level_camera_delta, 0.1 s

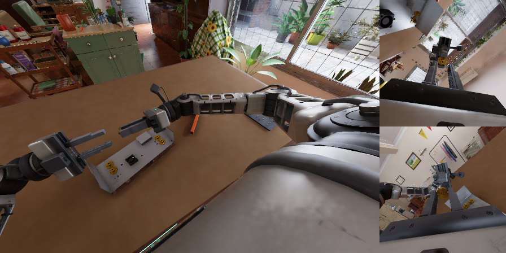R -188 288 225, -84 -1 -55, -48 50 72, 28. L -237 289 197, 85 0 53, -26 -87 42, 26. Base. Head -33 50. Camera 472, 0 77 64, 100 0 0

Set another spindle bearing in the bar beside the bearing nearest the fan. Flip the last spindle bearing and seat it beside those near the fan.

R500500500500500500472 L505500502500499500500 B500500500 E501500
